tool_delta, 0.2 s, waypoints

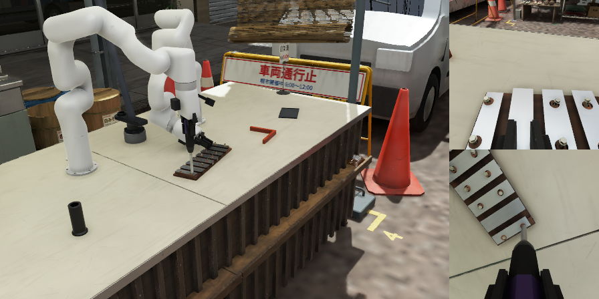R -147 552 1426, 0 100 0, 52 0 -86, 28. L -102 715 1672, 85 37 -38, -40 0 -91, 13. Camera 757, -1 41 91, 100 3 0

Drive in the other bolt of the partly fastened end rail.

R499500501500500500472 L493499503499498500499
